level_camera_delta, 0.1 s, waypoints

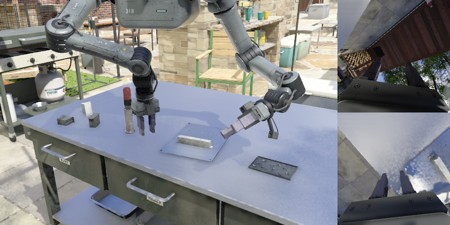R -98 499 1115, 0 100 0, 86 0 51, 34. L 178 403 884, -82 26 -51, 27 -62 -74, 65. Base. Camera 601, -1 36 93, 100 3 0

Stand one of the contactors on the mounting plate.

R500500500500501500500 L540510480517490498504 B499500500
